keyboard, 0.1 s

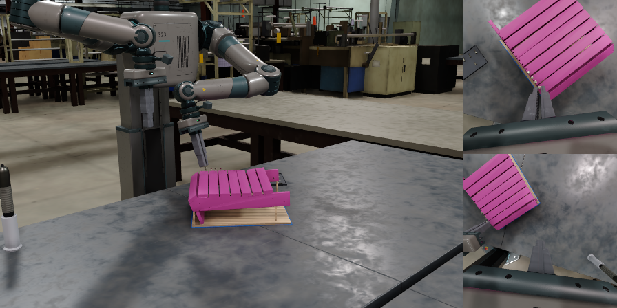R -256 270 1463, 0 100 0, -61 0 -79, 0. L -104 454 1672, 23 96 -14, -45 -2 -90, 6. Base. Camera 582, 0 24 97, 100 1 0

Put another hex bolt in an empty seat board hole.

L> f2 w1 x6
